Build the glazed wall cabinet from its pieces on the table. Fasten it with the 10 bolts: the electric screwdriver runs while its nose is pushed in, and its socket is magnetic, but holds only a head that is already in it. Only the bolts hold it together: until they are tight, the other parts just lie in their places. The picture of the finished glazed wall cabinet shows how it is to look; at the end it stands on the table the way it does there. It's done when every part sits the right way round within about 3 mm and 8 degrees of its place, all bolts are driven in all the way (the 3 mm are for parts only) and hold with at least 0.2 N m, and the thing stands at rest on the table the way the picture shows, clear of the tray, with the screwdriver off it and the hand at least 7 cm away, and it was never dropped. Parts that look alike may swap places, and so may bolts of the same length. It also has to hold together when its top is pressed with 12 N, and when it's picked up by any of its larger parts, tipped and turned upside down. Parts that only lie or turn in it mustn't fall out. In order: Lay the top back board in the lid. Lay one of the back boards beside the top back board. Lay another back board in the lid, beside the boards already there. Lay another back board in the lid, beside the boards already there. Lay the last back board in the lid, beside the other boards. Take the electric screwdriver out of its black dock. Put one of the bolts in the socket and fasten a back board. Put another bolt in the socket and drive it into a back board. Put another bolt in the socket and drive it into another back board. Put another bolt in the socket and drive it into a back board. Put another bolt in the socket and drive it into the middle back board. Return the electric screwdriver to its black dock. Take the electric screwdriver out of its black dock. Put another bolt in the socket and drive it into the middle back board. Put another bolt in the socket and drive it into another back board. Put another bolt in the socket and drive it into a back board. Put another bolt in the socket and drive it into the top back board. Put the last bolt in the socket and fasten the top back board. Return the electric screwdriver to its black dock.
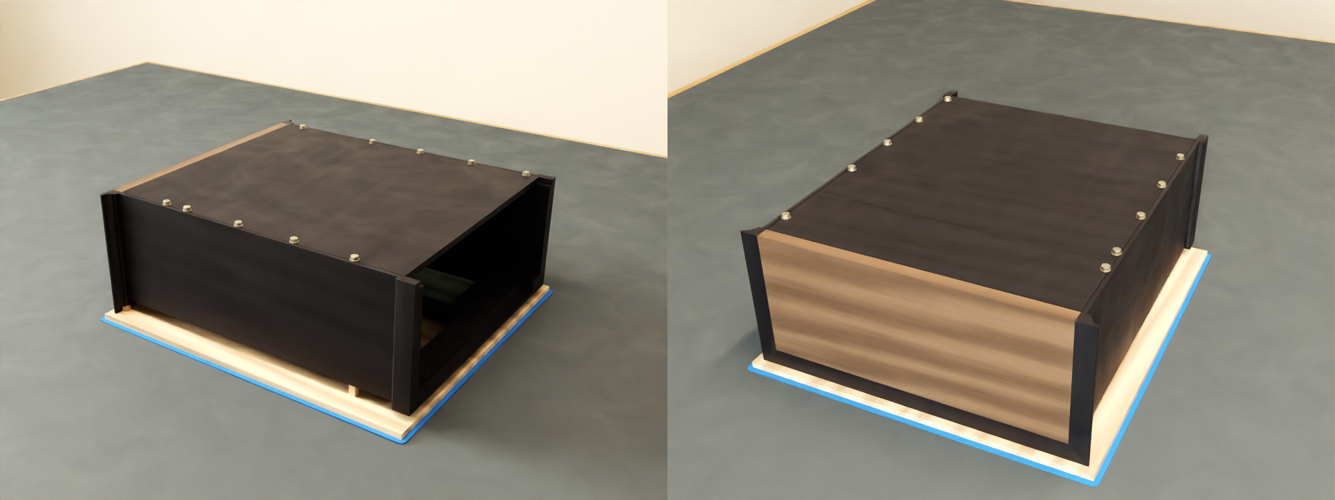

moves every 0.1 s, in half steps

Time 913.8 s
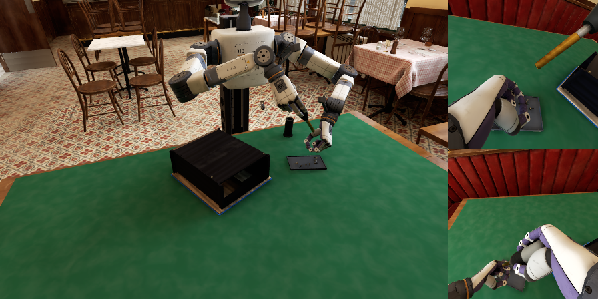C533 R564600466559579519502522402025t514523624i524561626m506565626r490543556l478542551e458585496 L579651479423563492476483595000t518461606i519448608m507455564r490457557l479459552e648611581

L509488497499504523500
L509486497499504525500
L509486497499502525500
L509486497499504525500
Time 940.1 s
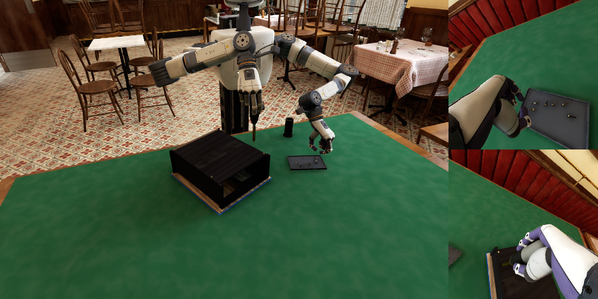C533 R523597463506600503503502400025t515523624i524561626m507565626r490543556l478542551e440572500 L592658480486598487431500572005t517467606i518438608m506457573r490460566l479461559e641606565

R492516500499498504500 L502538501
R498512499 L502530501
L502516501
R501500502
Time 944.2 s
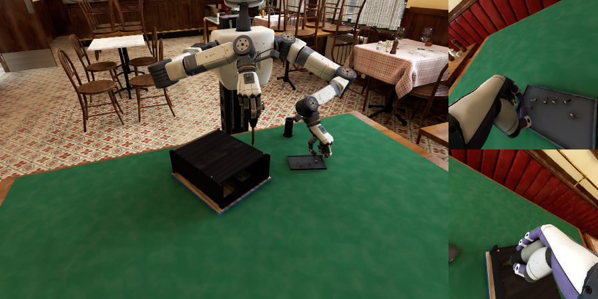C533 R523600463506600503504502400025t515523624i524561626m507565626r490543556l478542551e439573500 L593663480489599488429500570005t517467606i518438608m506457573r490460566l479461559e639608563

R503508503
R501506502
R499504502
R500502500t501525492
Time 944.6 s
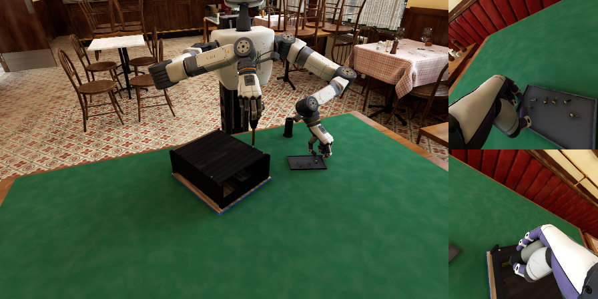C533 R523602464506600503504502400025t515523624i524561626m507565626r490543556l478542551e439574500 L593663480489599488429500570005t517467606i518438608m506457573r490460566l479461559e639608563

R500502500
R500502500
R500502500
R500504500
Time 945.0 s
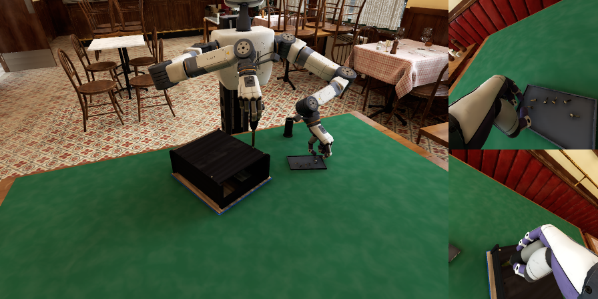C533 R523603464506600503504502400025t515523624i524561626m507565626r490543556l478542551e439575500 L593663480489599488429500570005t517467606i518438608m506457573r490460566l479461559e639608563

R500506500
R500508500
R500508500
R500506500
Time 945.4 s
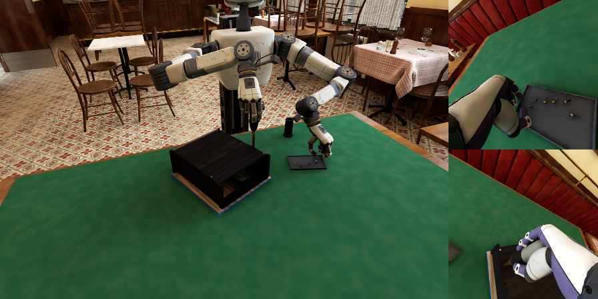C533 R523604463506600502504502400025t515523624i524561625m506565626r490543556l478542551e439576500 L593663480489599488429500570005t517467606i518438608m506457573r490460566l479461559e639608563

R500498500
hold
hold
hold
hold
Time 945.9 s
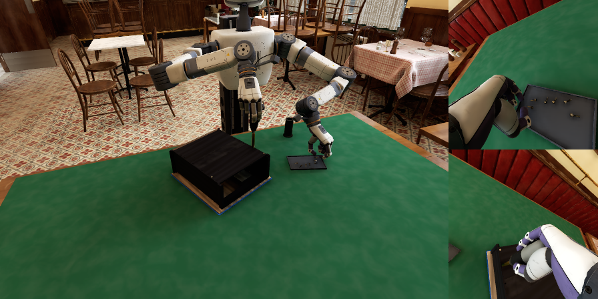C533 R523604463506600503504503400025t515523624i524561625m507565626r490543556l478542551e439576500 L593663480489599488429500570005t517467606i518438608m506457573r490460566l479461559e639608563

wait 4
Rt502529490i498490496m499483492
R500502500t502531489i498489496m499482492
R500506500
R500508500
R500510500500502500500t502531489
hold
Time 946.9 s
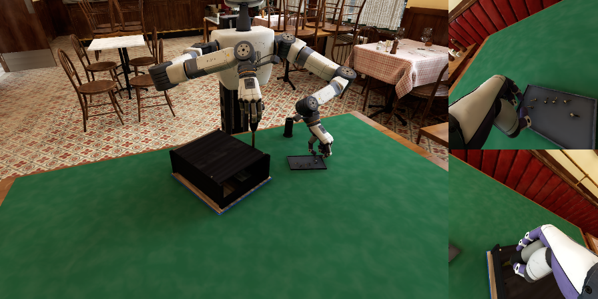C533 R523604463506600502503502400025t515523624i524561625m506565626r490543556l478542551e439576500 L593663480489599488429501570005t517467606i518438608m506457573r490460566l479461559e639608563

R500510500
hold
hold
R500508500
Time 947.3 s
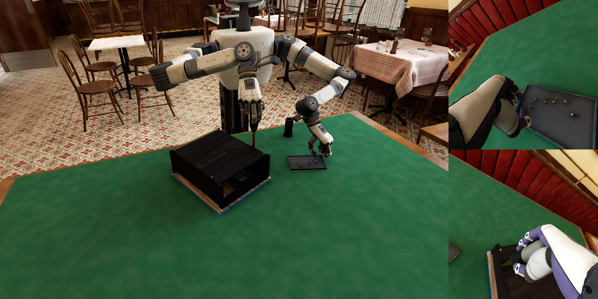C533 R523605464506600502503502400025t515523624i524561625m507565626r490543556l478542551e439576500 L593663480489599488429501570005t517467606i518438608m506457573r490460566l479461559e639608563

hold
R500510500
hold
R499510498500502500500
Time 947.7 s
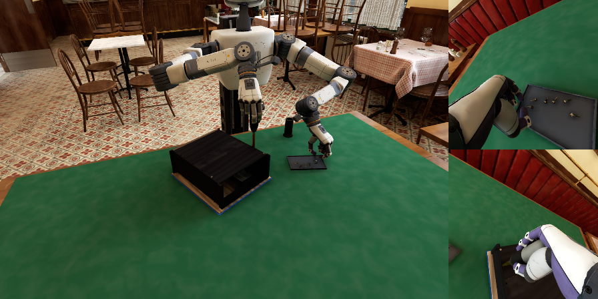C533 R523605464506600502503502400025t515523624i524561625m507565626r490543556l478542551e439576500 L593663480489599488429501570005t517467606i518438608m506457573r490460566l479461559e639608563

R499510498
hold
R500510500
hold
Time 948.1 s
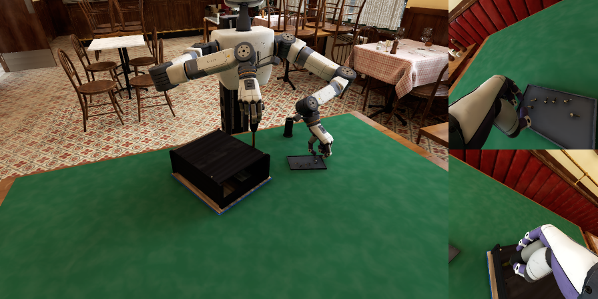C533 R523605464506600502502502400025t515523624i524561625m507565626r490543556l478542551e439576500 L593663480489599488429501570005t517467606i518438608m506457573r490460566l479461559e639608563

hold
R500510500
hold
R500510500500502500500
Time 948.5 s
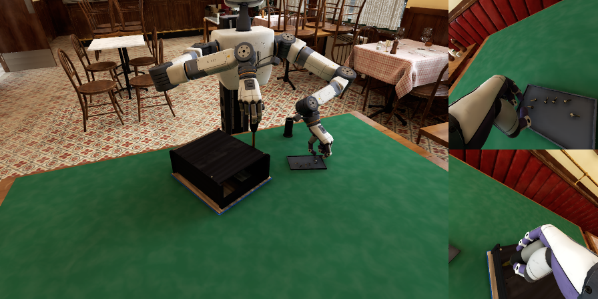C533 R523605464506600502502502400025t515523624i524561625m507565626r490543556l478542551e439577500 L593663480489599488429501570005t517467606i518438608m506457573r490460566l479461559e639608563

R498510499
hold
hold
R499510498
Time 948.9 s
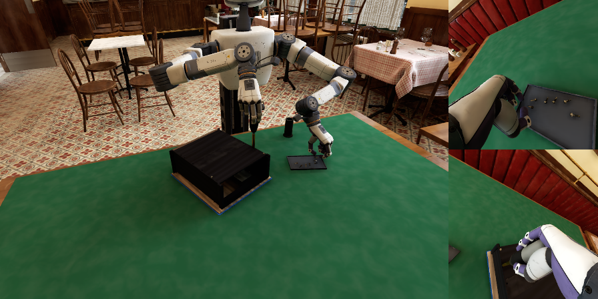C533 R523606464506600502501502400025t515523624i524561625m507565626r490543556l478542551e439577500 L593663480489599488429501570005t517467606i518438608m506457573r490460566l479461559e639608563

hold
hold
R501510498
R501510498499502502500
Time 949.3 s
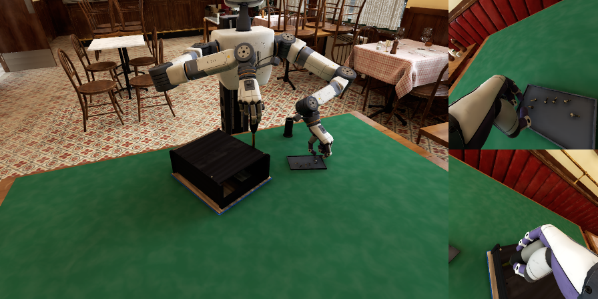C533 R523606464506600502501502400025t515523624i524561625m507565626r490543556l478542551e439577500 L593663480489599488429501570005t517467606i518438608m506457573r490460566l479461559e639608563

hold
R500510500
hold
hold
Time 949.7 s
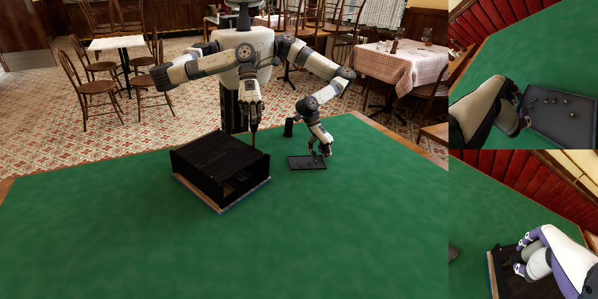C533 R523606464506600502501502400025t515523624i524561625m507565626r490543556l478542551e440577500 L593663480489599488429501570005t517467606i518438608m506457573r490460566l479461559e639608563

hold
R499510498
R499510498502502501500
hold
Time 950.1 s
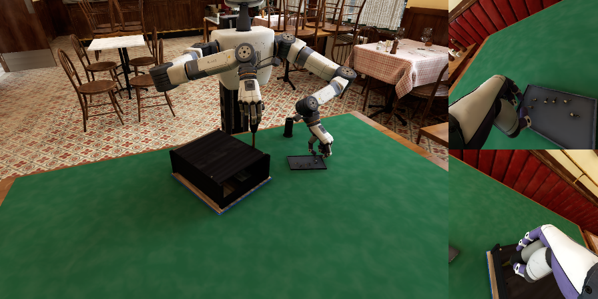C533 R523606464506600502500502400025t515523624i525561625m507565626r490543556l478542551e440577500 L593663480489599488429501570005t517467606i518438608m506457573r490460566l479461559e639608563

R500510500
R500510500
hold
R499498498500500500500t508532489i497492498
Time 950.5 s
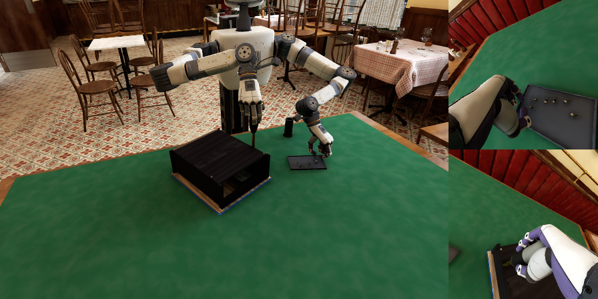C533 R524606464506600503501503400024t509523623i524559625m508565626r490543556l478542551e440577500 L593663480489599488429501570005t517467606i518438608m506457573r490460566l479461559e639608563

Rt510532489m498481491
R500502500i497490497
Ri498489496
hold
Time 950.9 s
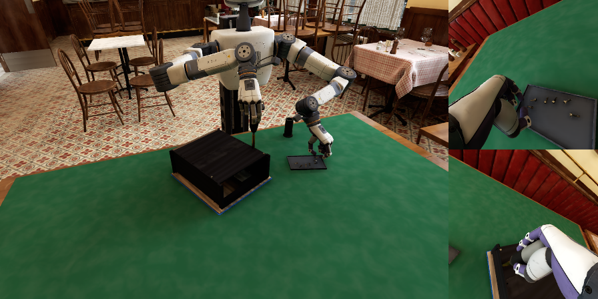C533 R523605464507600502500502400025t514523624i523561626m507565625r490543556l478542551e440577500 L593663480489599488429500570005t517467606i518438608m506457573r490460566l479461559e639608563

hold
hold
hold
hold
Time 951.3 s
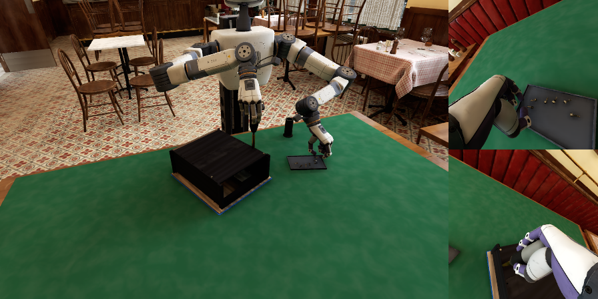C533 R523605464506600502500502400025t514523624i524561626m507565625r490543556l478542551e440577500 L593663480489599488429500570005t517467606i518438608m506457573r490460566l479461559e639608563

hold
hold
hold
hold
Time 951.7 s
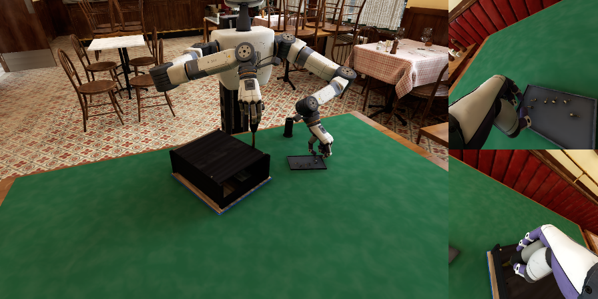C533 R523605464506600502500502400025t514523624i524561626m507565625r490543556l478542551e440577500 L593663480489599488429500570005t517467606i518438608m506457573r490460566l479461559e639608563

hold
hold
hold
Rt505530490i498490497m499483493
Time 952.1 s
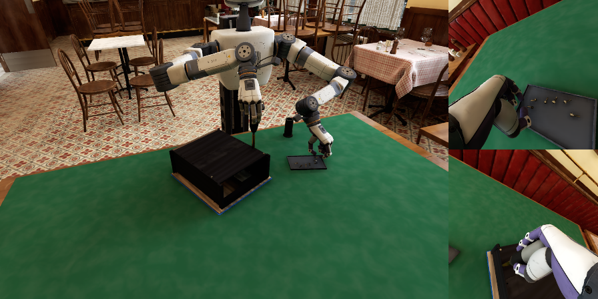C533 R523605464506600502500502400025t514523624i524561626m507565625r490543556l478542551e440577500 L593663480489599488429500570005t517467606i518438608m506457573r490460566l479461559e639608563

R500500500t504529491i498491497
R500496500t504528491m499484493
R500494500t504527491
R500490500t504526492i498491497
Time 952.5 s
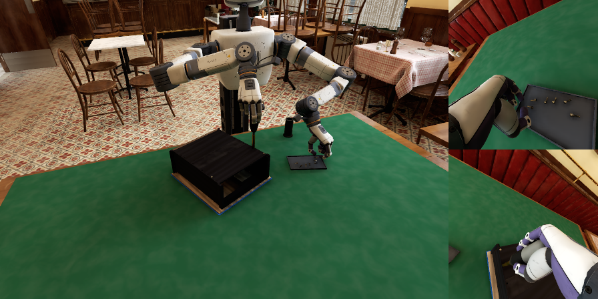C533 R523605464506600503500502400025t515523624i524561626m507565626r490543556l478542551e440576500 L593663480489599488429500570005t517467606i518438608m506457573r490460566l479461559e639608563

R502482501
R502474501
R501468502i499491497m499485493
R499476502t502526492
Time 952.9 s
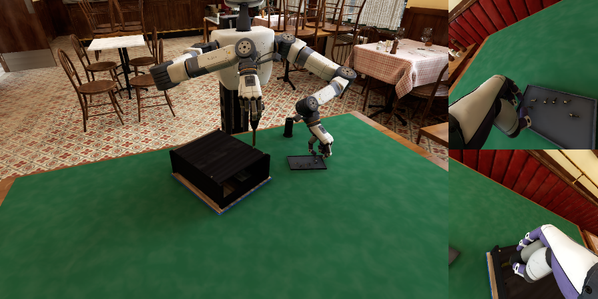C533 R523601464506600502500502400025t516523624i524561626m507565626r490543556l478542551e440575500 L593663480489599488429500570005t517467606i518438608m506457573r490460566l479461559e639608563

R500486500
Rt501525492
Ri498492497
hold
hold
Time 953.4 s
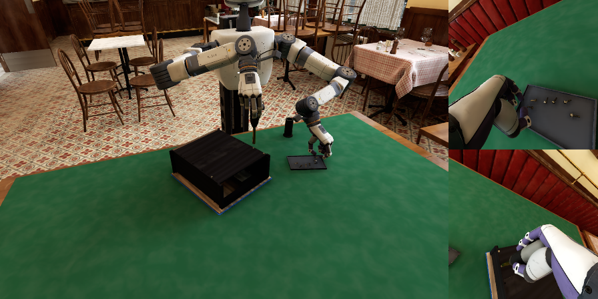C533 R523600464506600502500502400025t516523624i524561626m507565626r490543556l478542551e441574499 L593663480489599488429500570005t517467606i518438608m506457573r490460566l479461559e639608563

Rm499485494
hold
hold
Rt500525493
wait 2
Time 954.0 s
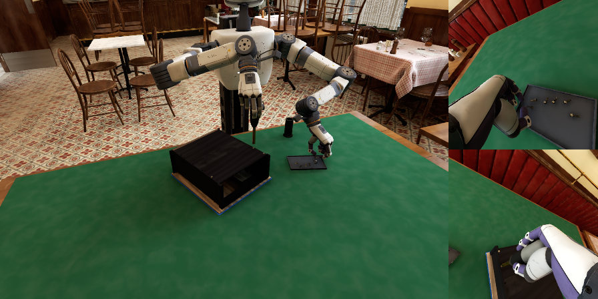C533 R523600464506600502500502400026t515523624i524561626m507565626r490543556l478542551e441574500 L593663480489599488429500570005t517467606i518438608m506457573r490460566l479461559e639608563

hold
Rt501525492
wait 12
Rt500525492
hold
hold
hold
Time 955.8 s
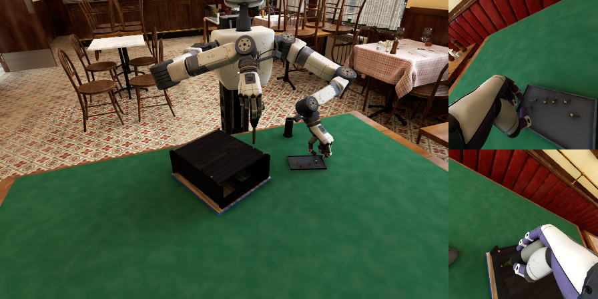C533 R523600464506600502500502400025t515523624i524561625m507565626r490543556l478542551e441574499 L593663480489599488429500570005t517467606i518438608m506457573r490460566l479461559e639608563

hold
hold
Rm499484493
hold
hold
Rt501525492
Ri499493498
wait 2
Rm498484493
hold
Rt502525492
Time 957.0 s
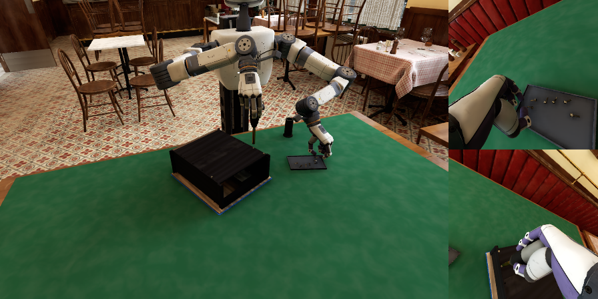C533 R523600464506600502500502400025t515523624i525561626m506565626r490543556l478542551e441574499 L593663480489599488429500570005t517467606i518438608m506457573r490460566l479461559e639608563

hold
hold
Ri498492498
hold
hold
